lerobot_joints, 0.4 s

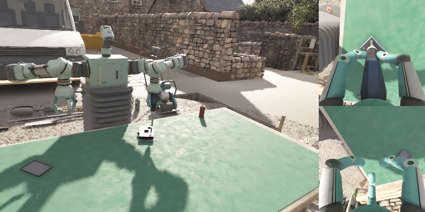R joints 98 63 -83 113 -126 127 -121, 428 -335 201, 0 0 -100, 61 -79 0, 36, tips 0 -26 133, 22 13 133, -22 13 133. L joints 109 40 -101 115 -109 101 91, 441 169 182, 2 0 -100, 66 76 1, 26, tips 0 21 144, 18 -10 144, -18 -11 144. Torso joints 282. Base. Camera 1522 -455 650, -80 49 -35, 50 86 7
{"right_j1.pos": 98.3, "right_j2.pos": 62.8, "right_j3.pos": -82.8, "right_j4.pos": 113.1, "right_j5.pos": -126.1, "right_j6.pos": 127.2, "right_j7.pos": -121.3, "right_grip.pos": 25, "right_thumb_x.pos": 0.0, "right_thumb_y.pos": -26.1, "right_thumb_z.pos": 132.6, "right_index_x.pos": 22.4, "right_index_y.pos": 13.2, "right_index_z.pos": 132.8, "right_middle_x.pos": -22.2, "right_middle_y.pos": 13.2, "right_middle_z.pos": 132.6, "left_j1.pos": 109.1, "left_j2.pos": 39.7, "left_j3.pos": -101.5, "left_j4.pos": 115.3, "left_j5.pos": -109.0, "left_j6.pos": 101.4, "left_j7.pos": 91.0, "left_grip.pos": 18, "left_thumb_x.pos": 0.0, "left_thumb_y.pos": 21.5, "left_thumb_z.pos": 144.2, "left_index_x.pos": 17.6, "left_index_y.pos": -9.9, "left_index_z.pos": 143.7, "left_middle_x.pos": -17.8, "left_middle_y.pos": -11.1, "left_middle_z.pos": 143.7, "t1.pos": 281.7, "forward.pos": 0.0, "left.pos": 0.0, "turn_left.pos": 0.0}

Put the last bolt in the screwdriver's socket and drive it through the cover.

{"right_j1.pos": 98.3, "right_j2.pos": 62.7, "right_j3.pos": -82.8, "right_j4.pos": 113.0, "right_j5.pos": -126.1, "right_j6.pos": 127.2, "right_j7.pos": -121.4, "right_grip.pos": 25, "right_thumb_x.pos": 0.0, "right_thumb_y.pos": -26.0, "right_thumb_z.pos": 132.6, "right_index_x.pos": 22.5, "right_index_y.pos": 13.3, "right_index_z.pos": 132.7, "right_middle_x.pos": -22.3, "right_middle_y.pos": 13.3, "right_middle_z.pos": 132.6, "left_j1.pos": 108.8, "left_j2.pos": 39.8, "left_j3.pos": -101.6, "left_j4.pos": 115.2, "left_j5.pos": -109.1, "left_j6.pos": 101.1, "left_j7.pos": 91.1, "left_grip.pos": 8, "left_thumb_x.pos": -2.0, "left_thumb_y.pos": -1.5, "left_thumb_z.pos": 131.2, "left_index_x.pos": -13.5, "left_index_y.pos": 1.1, "left_index_z.pos": 123.6, "left_middle_x.pos": 17.2, "left_middle_y.pos": 9.9, "left_middle_z.pos": 113.7, "t1.pos": 281.6, "forward.pos": 0.0, "left.pos": 0.1, "turn_left.pos": 0.0}
